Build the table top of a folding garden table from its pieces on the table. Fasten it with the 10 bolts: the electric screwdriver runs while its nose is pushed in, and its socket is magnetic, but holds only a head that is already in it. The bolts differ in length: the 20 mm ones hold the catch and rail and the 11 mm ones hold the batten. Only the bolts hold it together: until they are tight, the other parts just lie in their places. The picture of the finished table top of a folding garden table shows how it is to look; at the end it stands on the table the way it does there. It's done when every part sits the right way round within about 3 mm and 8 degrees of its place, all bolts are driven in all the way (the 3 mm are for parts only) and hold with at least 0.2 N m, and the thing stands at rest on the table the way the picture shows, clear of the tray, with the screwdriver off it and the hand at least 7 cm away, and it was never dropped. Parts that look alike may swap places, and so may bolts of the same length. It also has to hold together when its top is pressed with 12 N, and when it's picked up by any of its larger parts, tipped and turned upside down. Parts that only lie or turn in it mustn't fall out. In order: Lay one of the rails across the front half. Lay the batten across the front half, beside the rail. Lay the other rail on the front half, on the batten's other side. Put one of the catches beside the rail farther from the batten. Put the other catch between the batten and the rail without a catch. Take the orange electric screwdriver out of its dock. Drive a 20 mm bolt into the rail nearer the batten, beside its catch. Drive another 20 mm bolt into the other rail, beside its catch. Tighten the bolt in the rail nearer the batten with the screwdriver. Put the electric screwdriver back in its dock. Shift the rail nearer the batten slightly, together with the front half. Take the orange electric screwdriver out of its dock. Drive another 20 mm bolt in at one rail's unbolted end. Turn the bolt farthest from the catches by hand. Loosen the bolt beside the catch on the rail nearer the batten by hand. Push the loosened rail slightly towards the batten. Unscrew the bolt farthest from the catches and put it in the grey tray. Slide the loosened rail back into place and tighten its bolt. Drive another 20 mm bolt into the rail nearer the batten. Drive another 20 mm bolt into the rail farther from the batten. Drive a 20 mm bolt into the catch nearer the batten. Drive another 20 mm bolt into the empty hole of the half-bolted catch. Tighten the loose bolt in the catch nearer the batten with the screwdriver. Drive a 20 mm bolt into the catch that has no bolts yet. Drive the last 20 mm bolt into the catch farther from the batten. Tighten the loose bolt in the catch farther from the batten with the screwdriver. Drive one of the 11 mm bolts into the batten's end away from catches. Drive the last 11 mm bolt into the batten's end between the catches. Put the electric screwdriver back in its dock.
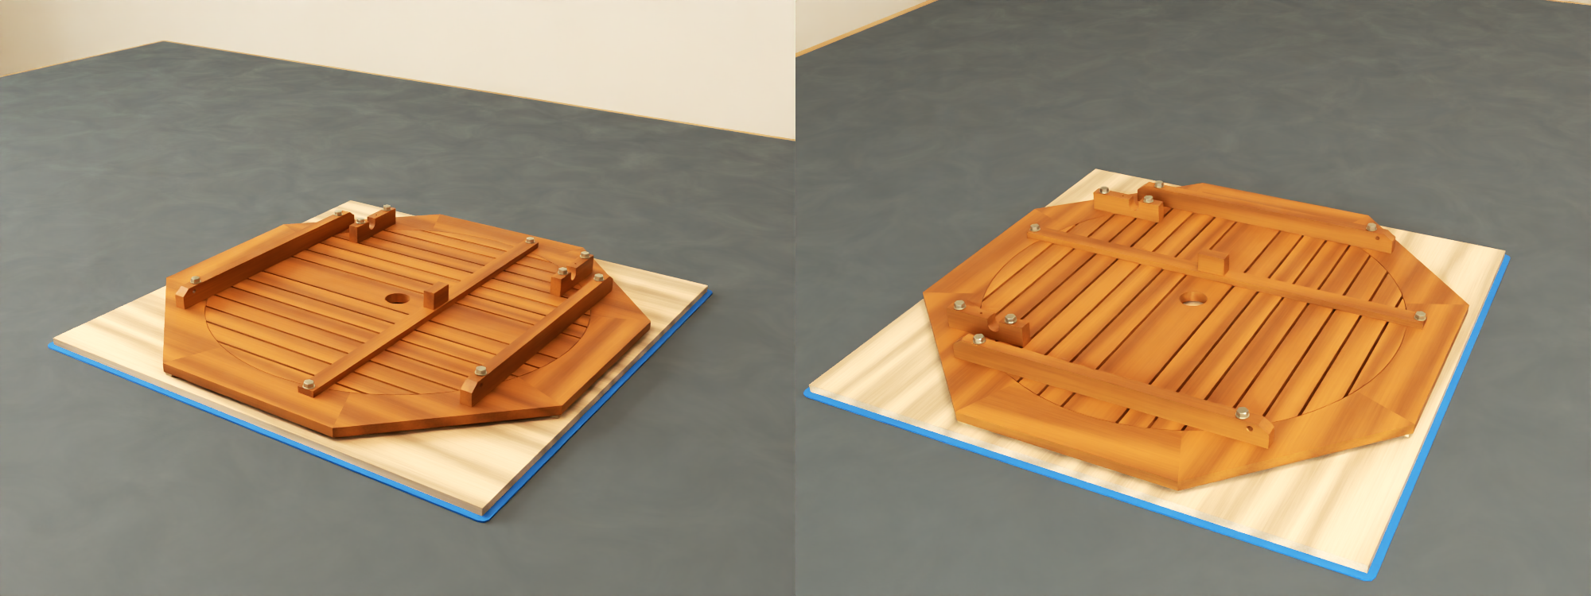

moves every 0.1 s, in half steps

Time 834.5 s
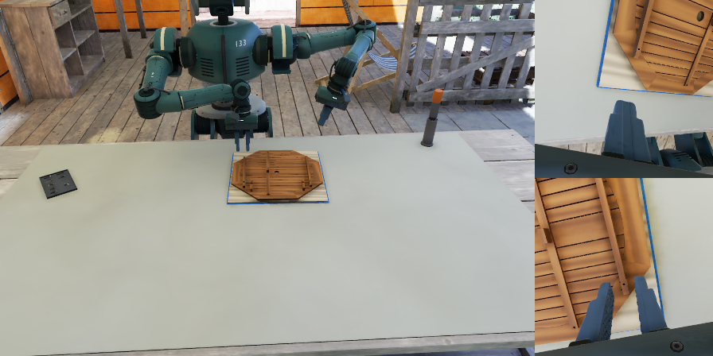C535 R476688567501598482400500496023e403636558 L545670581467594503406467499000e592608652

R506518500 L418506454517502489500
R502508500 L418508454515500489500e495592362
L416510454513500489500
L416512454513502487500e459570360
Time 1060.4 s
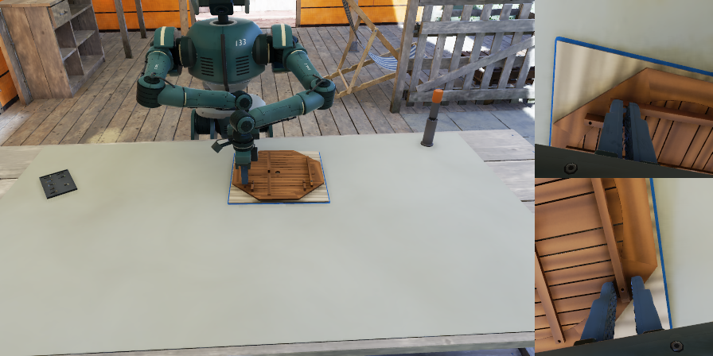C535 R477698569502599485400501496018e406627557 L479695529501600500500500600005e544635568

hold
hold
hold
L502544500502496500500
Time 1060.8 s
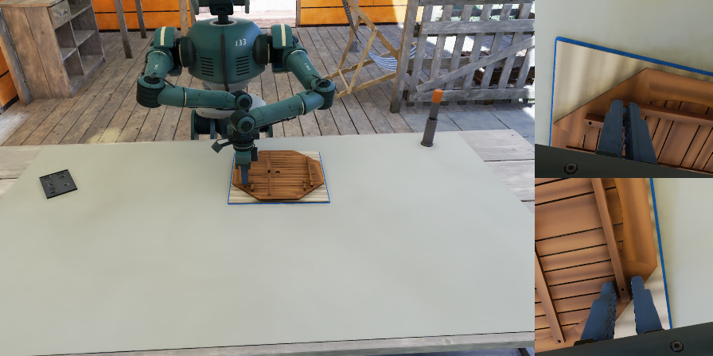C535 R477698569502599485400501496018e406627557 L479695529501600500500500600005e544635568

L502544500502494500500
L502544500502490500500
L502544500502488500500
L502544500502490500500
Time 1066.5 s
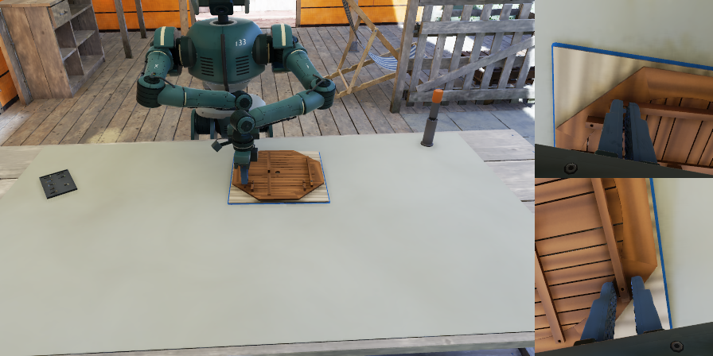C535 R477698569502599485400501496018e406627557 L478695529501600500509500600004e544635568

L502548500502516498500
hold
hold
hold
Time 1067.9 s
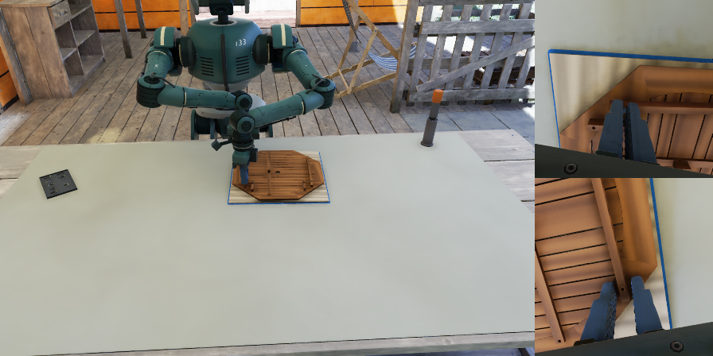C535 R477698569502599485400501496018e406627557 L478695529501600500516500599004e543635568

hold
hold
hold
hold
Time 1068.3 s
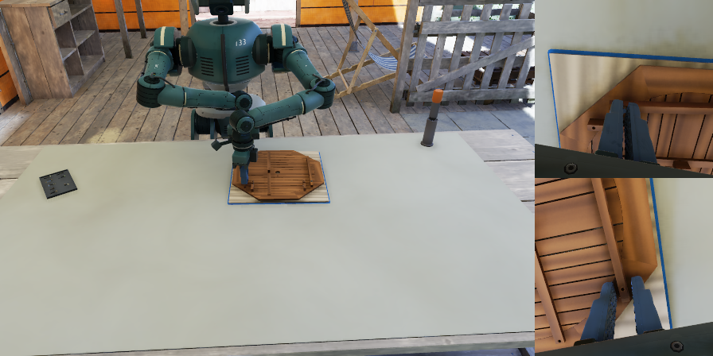C535 R477698569502599485400501496018e406627557 L478695529501600500516500599004e543635568

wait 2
R500504494
R502504492502500502500
R502504492504500502500
R500504494502500500482
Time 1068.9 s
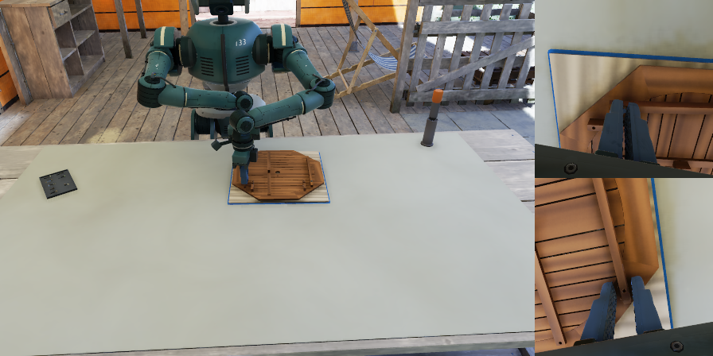C535 R477698569501599486400501496018e407627557 L478695529501600500516500599004e543635568

hold
hold
hold
hold
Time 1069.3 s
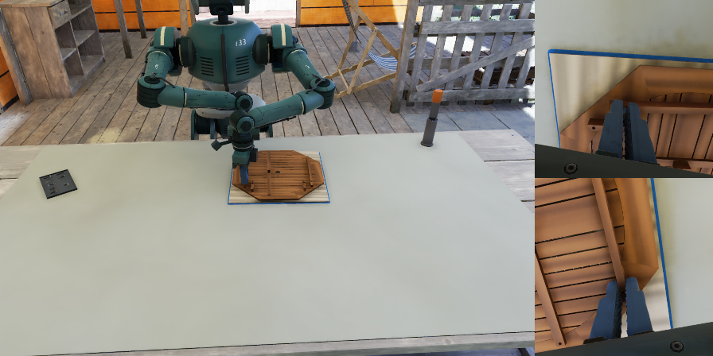C535 R477698568501599485400501496007e407627557 L478695529501600500516500599004e543635568

hold
hold
hold
hold
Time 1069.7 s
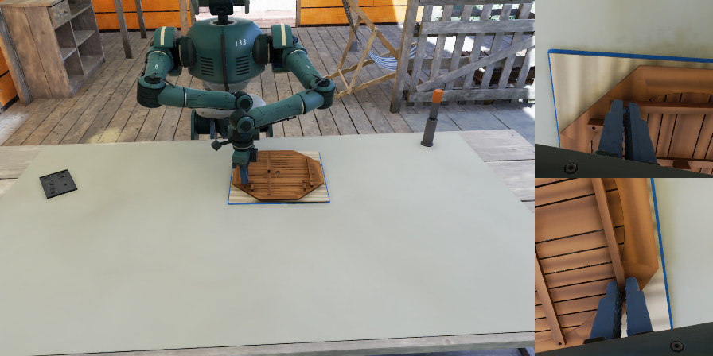C535 R477698568501599485400501496007e407627557 L478695529501600500516500599004e543635568

hold
hold
hold
hold
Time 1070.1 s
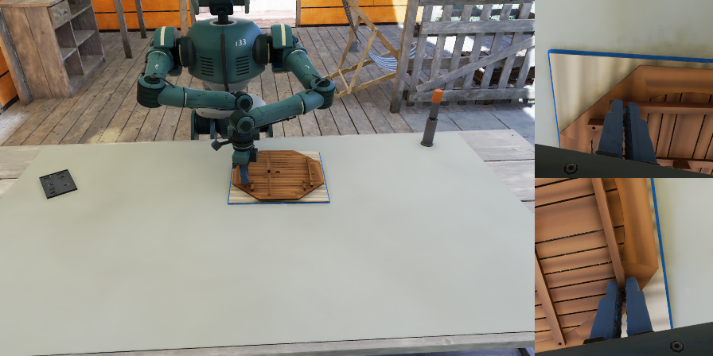C535 R477698568501599485400501496007e407627557 L478695529501600500516500599004e543635568

hold
hold
hold
hold
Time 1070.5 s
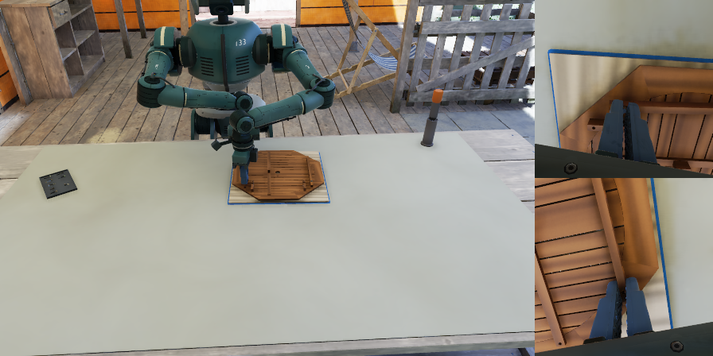C535 R477698568501599485400501496007e407627557 L478695529501600500516500599004e543635568

hold
hold
hold
hold
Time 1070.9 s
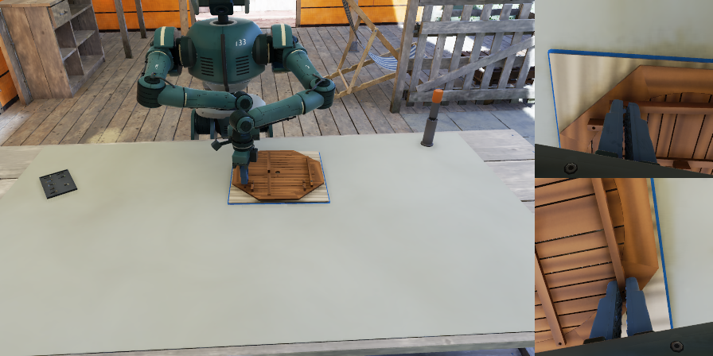C535 R477698568501599485400501496007e407627557 L478695529501600500516500599004e543635568

hold
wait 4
R502502496
R504502496
hold
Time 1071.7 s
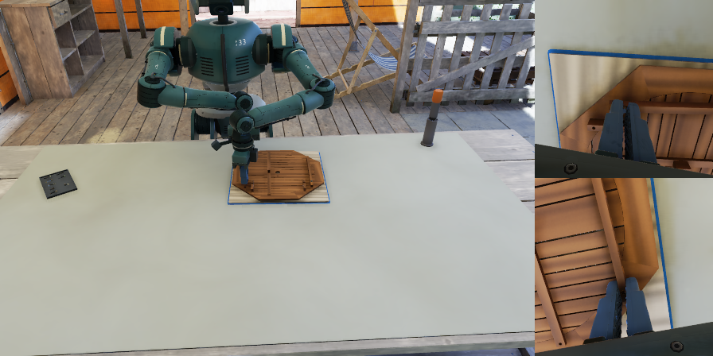C535 R477698568501599485400501497007e407627557 L478695529501600500516500599004e543635568

hold
hold
hold
hold
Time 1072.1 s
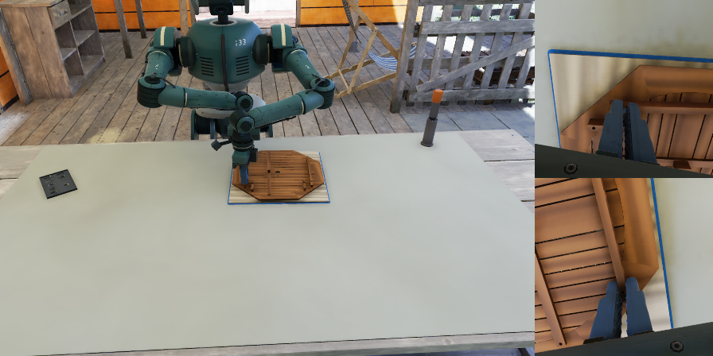C535 R477698568501599485400501497007e407627557 L478695529501600500516500599004e543635568

hold
hold
hold
hold
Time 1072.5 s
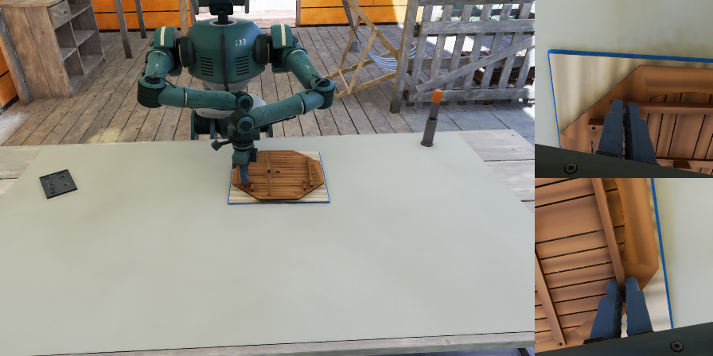C535 R477698568501599485400501497007e407627557 L478695529501600500516500599004e543635568

hold
hold
hold
hold
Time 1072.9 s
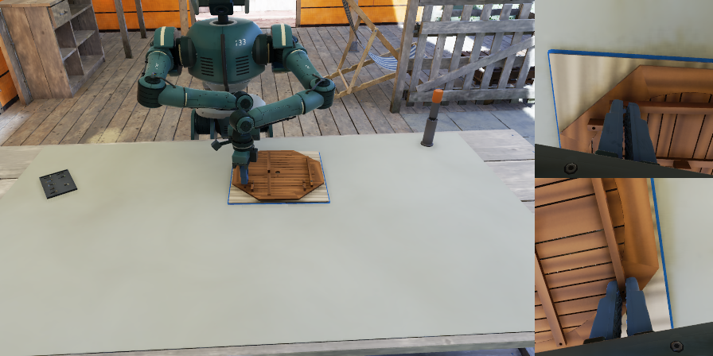C535 R477698568501599485400500497007e407627557 L478695529501600500516500599004e543635568

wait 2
R502498496
R502494496
R502490494
R500488494 L502546500502500500500
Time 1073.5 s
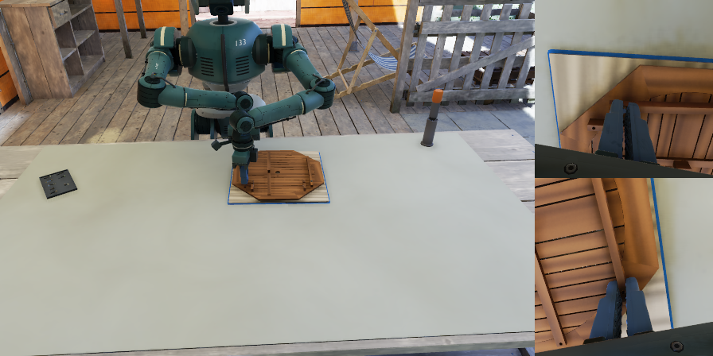C535 R477698568501599486400500497007e407627557 L478695529501600500516500599004e543635568

R500486494
hold
R502488494500500500500
hold
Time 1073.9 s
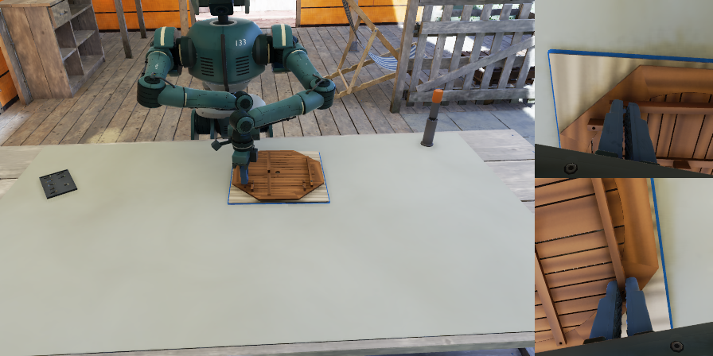C535 R477698568501599486400500496007e407627557 L478695529501600500516500599004e543635568

hold
hold
hold
hold
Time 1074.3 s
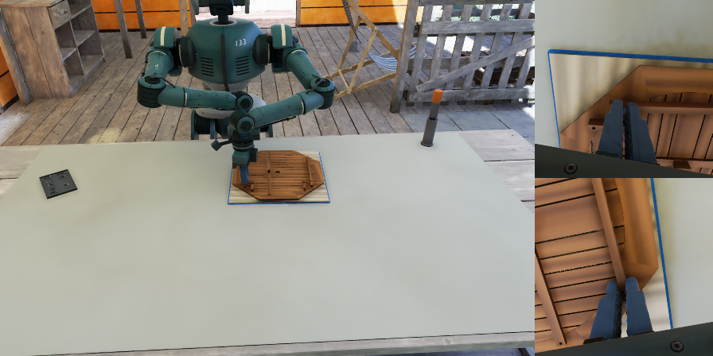C535 R477698568501599486400500496007e407627557 L478695529501600500516500599004e543635568

hold
hold
hold
hold
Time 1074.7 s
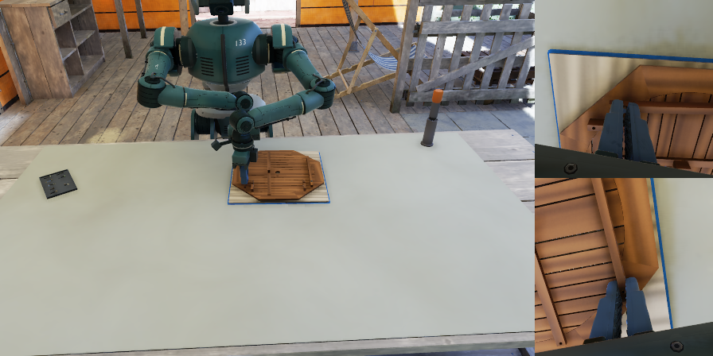C535 R477698568501599486400500496007e407627557 L478695529501600500516500599004e543635568

hold
hold
hold
R498488494 L502546500502498500500
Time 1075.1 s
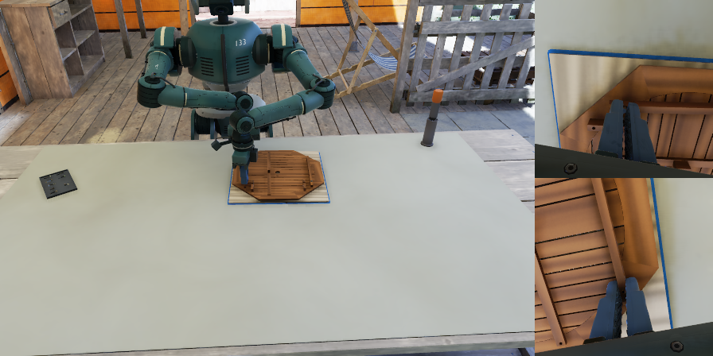C535 R477698568501599486400500496007e407627557 L478695529501600500516500599004e543635568

R494488494500500500500 L504548500502496500500
R492488494500500502500 L504548500502494500500
R490488496 L504548500502492500500
R490488496 L504548500502492500500
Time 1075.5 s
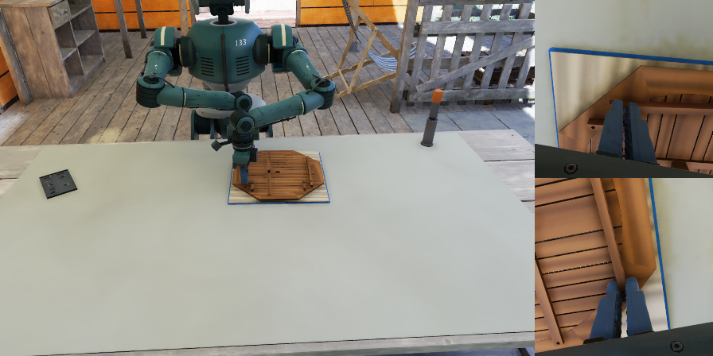C535 R477698568501599486400501496007e406626557 L478695529501600500513500599004e543635568

L504548500502492500500
L504548500502492500500
hold
hold
hold
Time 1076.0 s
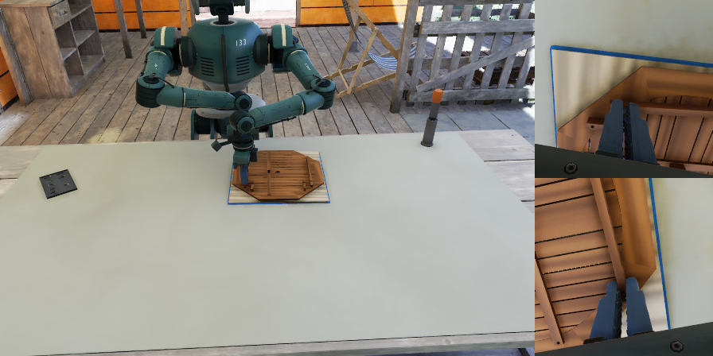C535 R477698568501599486400501496007e406626557 L478695529501600500511500599004e543635568

hold
hold
hold
hold
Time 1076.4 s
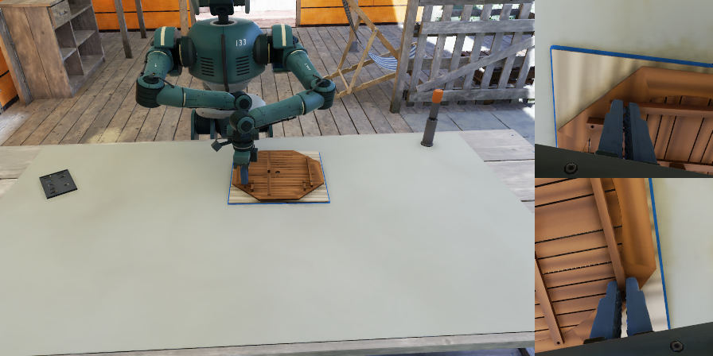C535 R477698568502599486400501496007e406626557 L478695529501600500510500599004e543635568

hold
hold
R490490496
hold
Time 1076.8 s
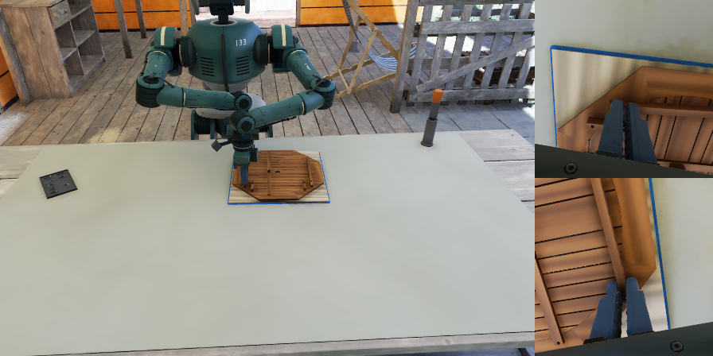C535 R477698568502599486400501496007e405626557 L478695529501600500510500599004e543635568

hold
R492492496
R496498496
R498502496500502502500
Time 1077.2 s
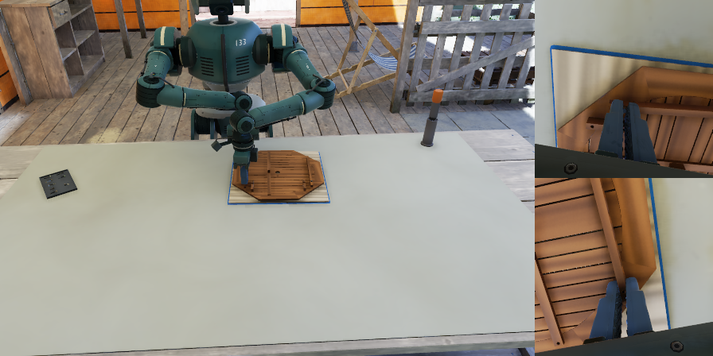C535 R477698568501599486400501496007e406627557 L478695529501600500510500599004e543635568

R498502496
hold
hold
hold
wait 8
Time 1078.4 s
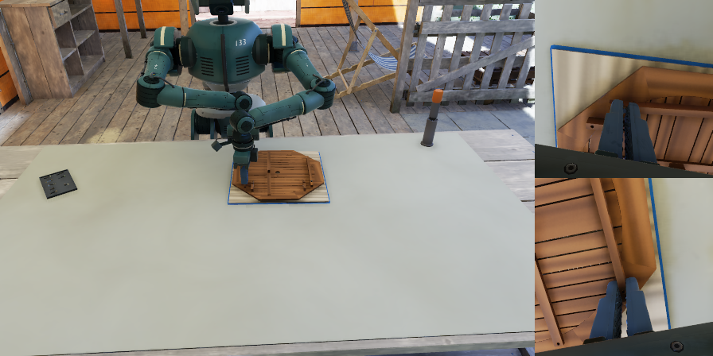C535 R477698568501599486400500496007e406627557 L478695529501600500510500599004e544635568

hold
hold
hold
R500502496 L504548500502500500500
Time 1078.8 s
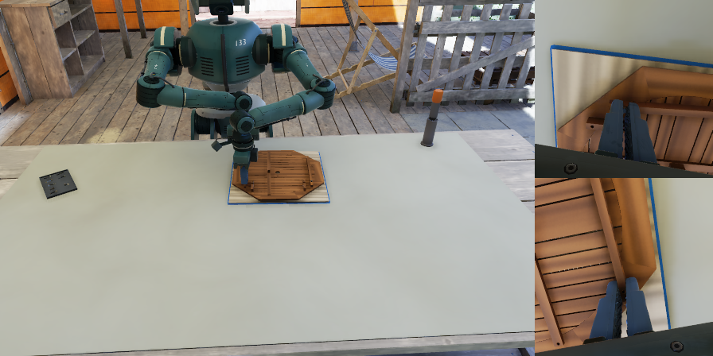C535 R477698568501599486400500496007e406627557 L478695529501600500510500599004e544635568

R504502496 L504546500502502500500
R506502496500500498500 L504546502502504498500
R508502496 L502546502502504498500
R508502496 L502546502502506498500
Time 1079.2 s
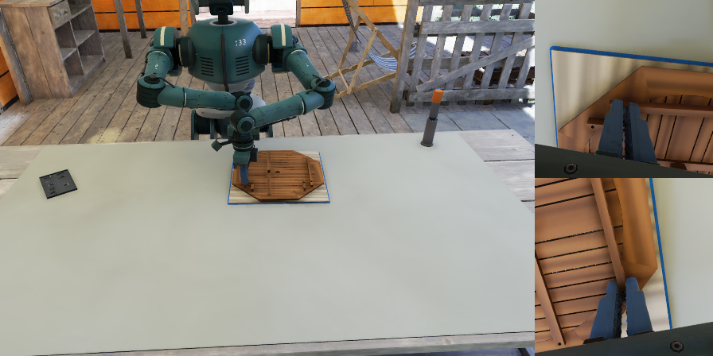C535 R477698568501599486400501497007e407627557 L478695529501600500512500599004e544635568

L504546502
L504546502502504500500
hold
hold
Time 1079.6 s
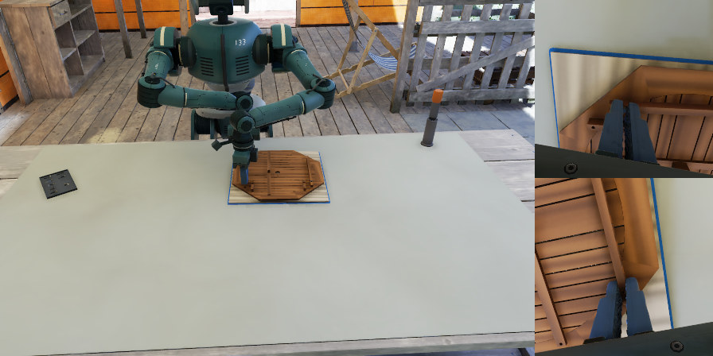C535 R477698568501599486400500497007e407627557 L478695529501600499514501599004e544635568

hold
hold
hold
hold
hold
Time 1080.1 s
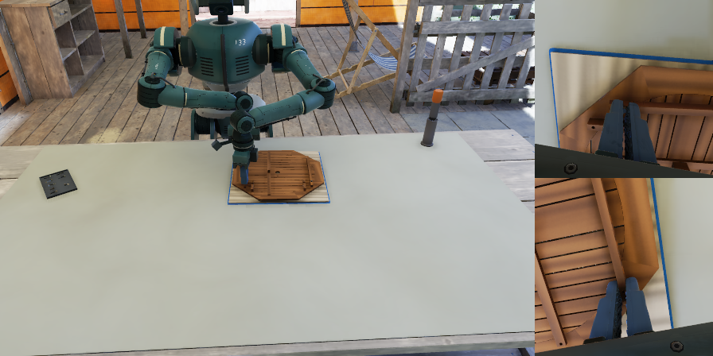C535 R477698568501599486400500497007e407627557 L478695529501600499514501599004e544635568

hold
hold
hold
hold
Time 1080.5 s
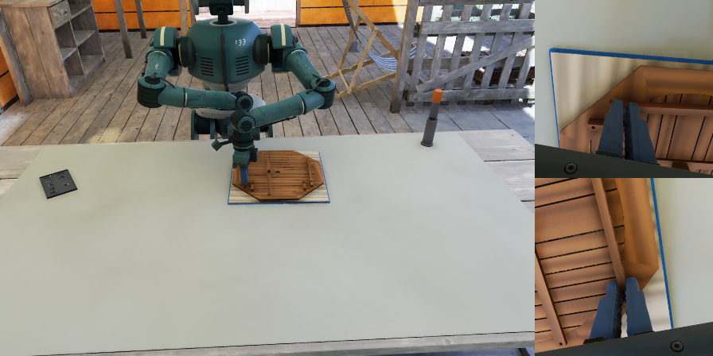C535 R477698568501599486400500497007e407627557 L478695529501600499514501599004e544635568

hold
hold
hold
hold
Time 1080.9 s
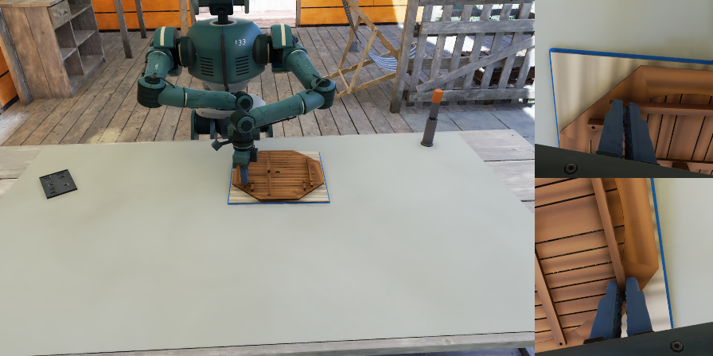C535 R477698568501599486400500497007e407627557 L478695529501600499514501599004e544635568

hold
hold
hold
hold
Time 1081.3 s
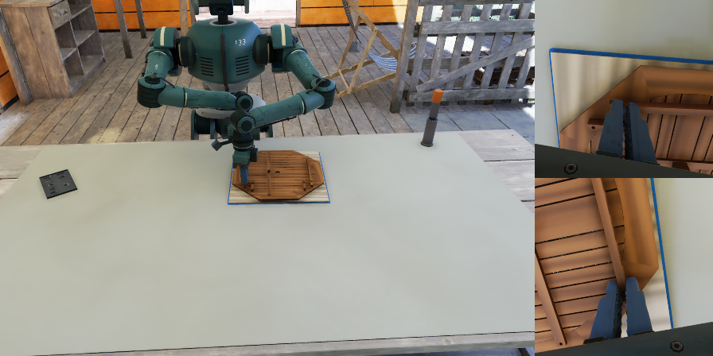C535 R477698568501599486400500497007e407627557 L478695529501600499514501599004e544635568

hold
hold
hold
hold
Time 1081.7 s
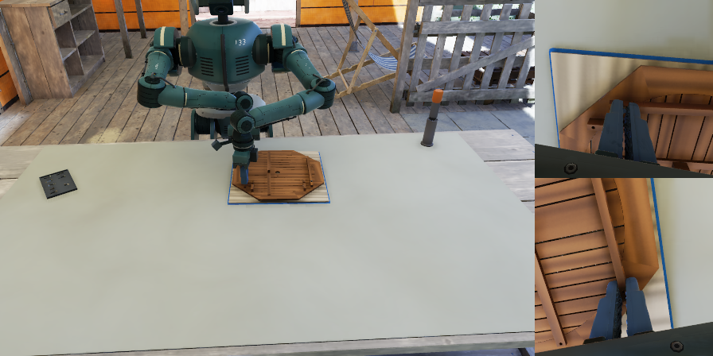C535 R477698568501599486400500497007e407627557 L478695529501600499514501599004e544635568

hold
hold
hold
hold
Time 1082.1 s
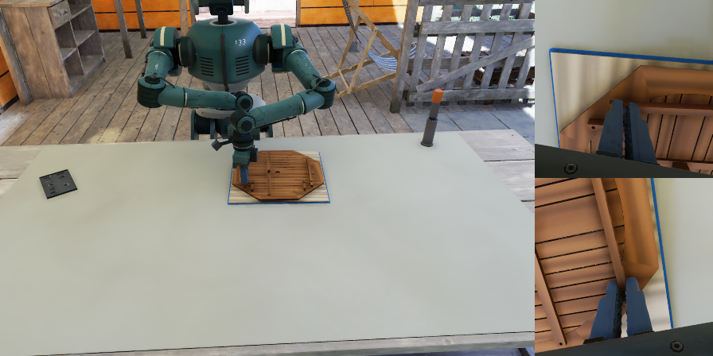C535 R477698568501599486400500497007e407627557 L478695529501600499514501599004e544635568

hold
hold
hold
hold
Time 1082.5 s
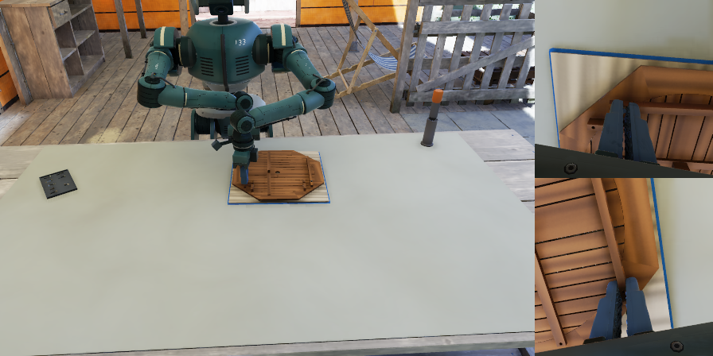C535 R477698568501599486400500497007e407627557 L478695529501600499514501599004e544635568

hold
hold
hold
R504498496
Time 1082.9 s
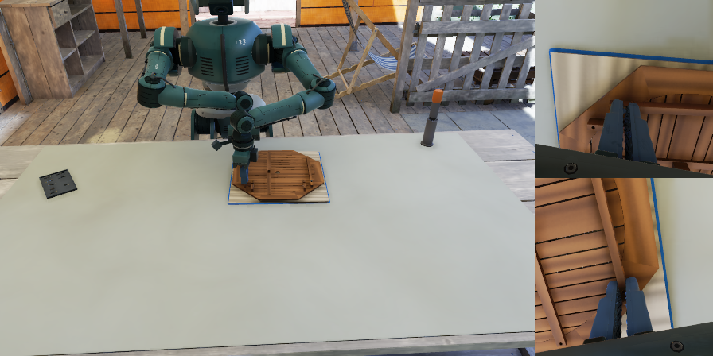C535 R477698568501599486400500497007e407627557 L478695529501600499514501599004e544635568

R502490496
R502486496502500500500
hold
R500488496 L504546502504498498500
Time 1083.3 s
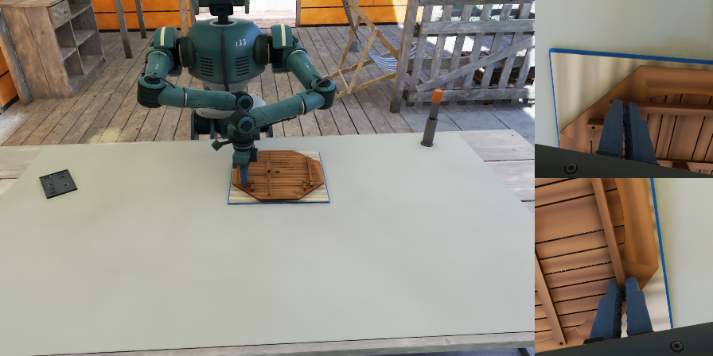C535 R477698568501599486400500497007e407627557 L478695529501600499514500599004e544635568

R494488496 L504546502504496498500
R490490496500498502500 L504546502502494498500
R488490495 L504546502502492500500
R488490495 L504546502502492500500
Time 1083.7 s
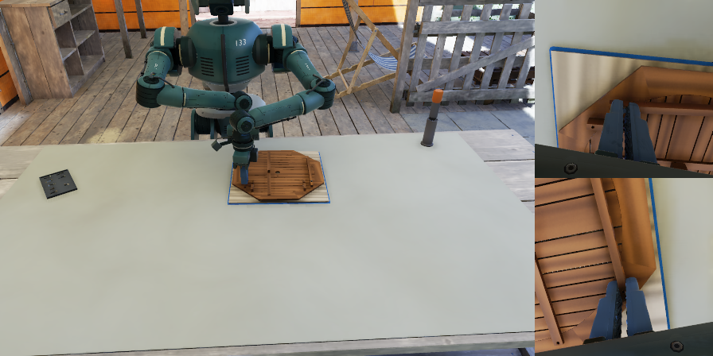C535 R477698568501599487400501495007e406626557 L478695529501600500512500599004e544635568

L504546500502492498500
R488490495500502504500 L504546500502494498500
hold
hold
